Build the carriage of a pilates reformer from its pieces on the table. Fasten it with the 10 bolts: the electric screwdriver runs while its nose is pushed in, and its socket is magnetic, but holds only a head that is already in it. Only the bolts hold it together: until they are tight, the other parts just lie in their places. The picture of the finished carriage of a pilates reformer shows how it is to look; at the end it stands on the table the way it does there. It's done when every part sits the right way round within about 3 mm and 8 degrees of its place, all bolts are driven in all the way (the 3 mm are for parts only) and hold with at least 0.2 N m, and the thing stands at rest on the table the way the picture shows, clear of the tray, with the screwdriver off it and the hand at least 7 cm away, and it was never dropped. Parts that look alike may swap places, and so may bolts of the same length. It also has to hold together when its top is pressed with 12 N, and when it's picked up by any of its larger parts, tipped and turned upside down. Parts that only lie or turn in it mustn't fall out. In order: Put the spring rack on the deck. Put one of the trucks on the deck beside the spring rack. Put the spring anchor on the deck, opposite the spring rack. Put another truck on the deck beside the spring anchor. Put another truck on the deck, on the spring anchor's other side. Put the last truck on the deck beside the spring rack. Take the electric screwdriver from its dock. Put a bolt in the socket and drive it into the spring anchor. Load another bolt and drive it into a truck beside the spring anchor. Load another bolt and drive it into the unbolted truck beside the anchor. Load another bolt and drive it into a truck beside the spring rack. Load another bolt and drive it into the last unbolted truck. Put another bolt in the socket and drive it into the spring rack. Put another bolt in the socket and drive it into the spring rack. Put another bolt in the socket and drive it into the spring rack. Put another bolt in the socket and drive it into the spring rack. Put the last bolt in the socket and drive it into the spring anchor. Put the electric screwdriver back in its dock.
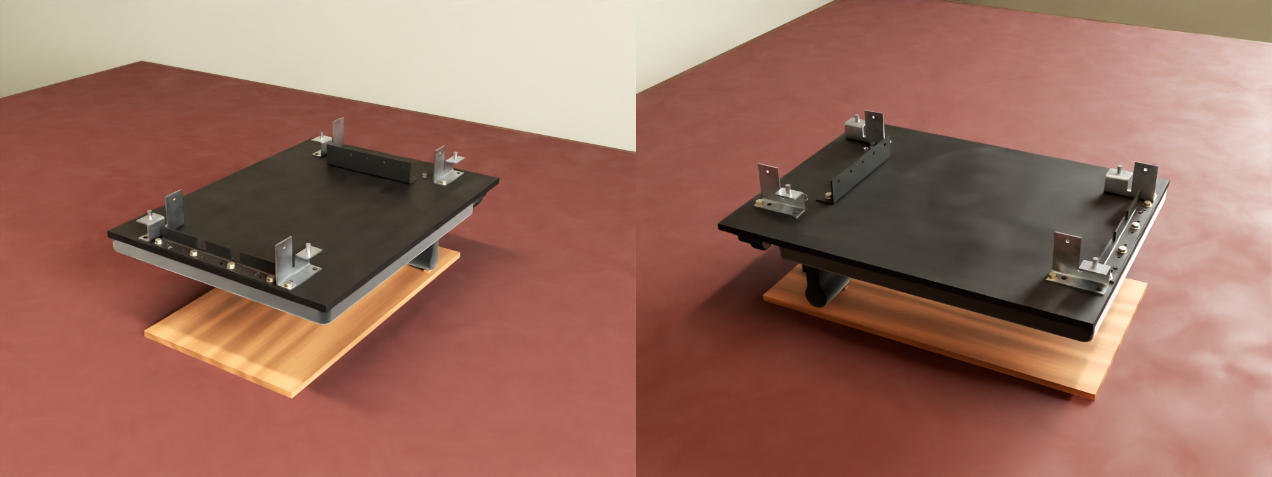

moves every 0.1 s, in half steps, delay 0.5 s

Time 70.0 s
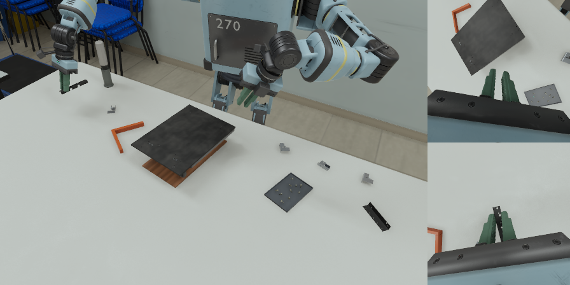C542 R346675521482595474424503565013e389586595 L518634441458588523590539518014e612603453

R589498444495530451500 L455508490568458506500
R593498443499532447500 L453508487574458505500
R595498445502530446500 L455506488576464505500
R593496447505528448500 L455508490572470502500
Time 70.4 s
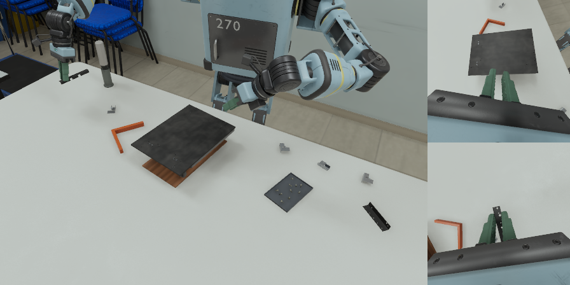C542 R353663517492596472430514570013e390582596 L507636439438570534567526569014e609611454

R593494445509528449500 L452510493566476501500
R584492447511526451500e497542461 L451510501550484501500
R578494453511522453500 L450512507534490501500
R580492451515520454500 L454510514518496501500
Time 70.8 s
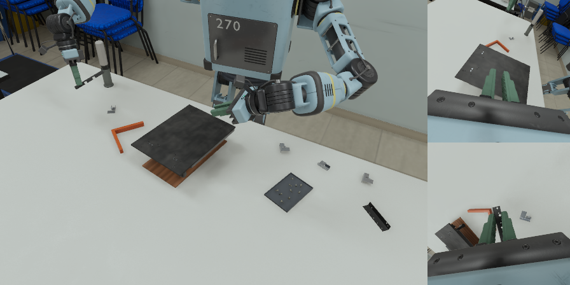C542 R372662505520592468458538583013e388589592 L497638437423548542540486590014e604620456

R587492446517520450500 L459508518
R591494446522518447500 L469508516
R590492448524516447500 L480506511
R590488448527514449500 L489504505
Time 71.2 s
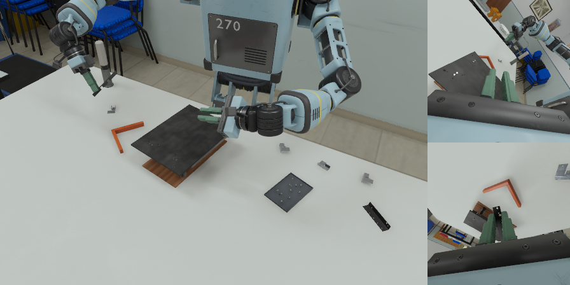C542 R392660493547581466493542590013e387599584 L487640436414525545525443578014e595627458

R590488450529512450500
R592490449530510448500
R591490446531506450500
R588490448533502450500
